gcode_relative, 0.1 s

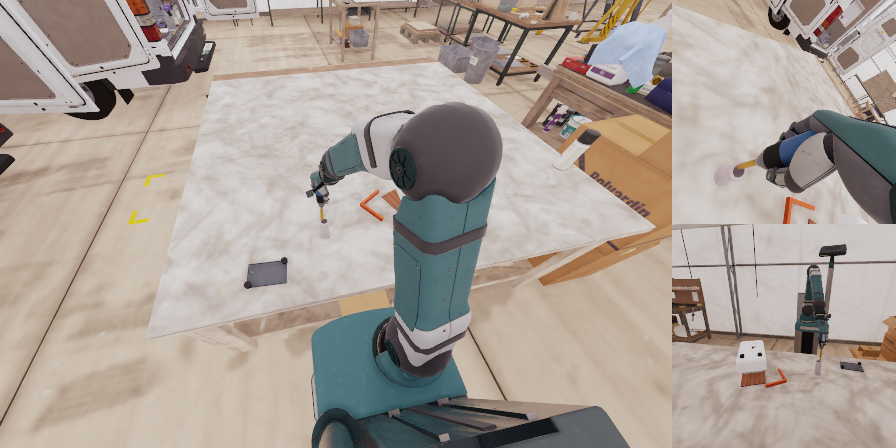R 552 114 229, -3 -11 -99, 94 34 -6, 25, tips 15 26 124, 24 70 125, 6 64 125. Base. Camera 13 161 800, 59 -10 -80, -17 -99 0

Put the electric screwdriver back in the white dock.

G91 G1 X-0.1 Y-0.8 Z-8.8 A-0.7 B-0.1 C0.8 S10.7
